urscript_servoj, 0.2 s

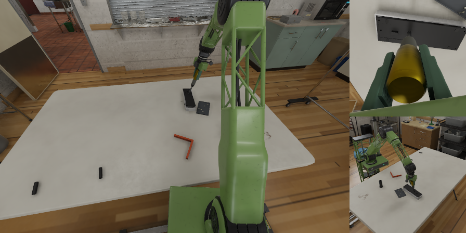R joints -1 42 88 13 53 56, 928 65 188, -4 18 -98, -89 -46 -4, 34. Torso joints 587. Base. Head 2 48. Camera 19 197 747, 67 2 -74, 3 -100 0
servoj([-0.0259, 0.7380, 1.5323, 0.2197, 0.9330, 0.9743])
rq_move(172)
set_torso([0.587])
set_base([0.000, 0.000, 0.0000])
set_head([0.0336, 0.8362])

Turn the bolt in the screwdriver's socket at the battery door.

servoj([-0.0408, 0.7675, 1.4659, 0.1690, 1.0150, 1.0272])
rq_move(255)
